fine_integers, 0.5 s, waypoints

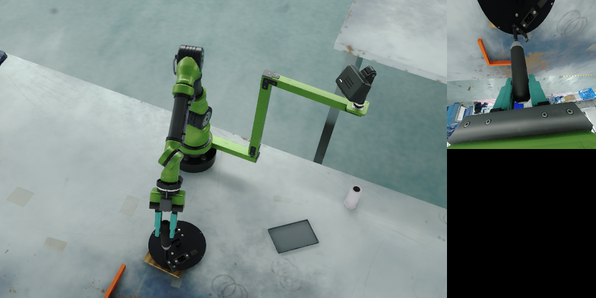R 468 110 973, 53 18 -83, -28 96 3, 31. Camera 1297 494 2383, -64 -19 -75, -37 92 9
46840,10978,97262,-3560,25278,1502,3084

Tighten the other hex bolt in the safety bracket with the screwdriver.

46798,10979,97159,-3561,25308,1510,36
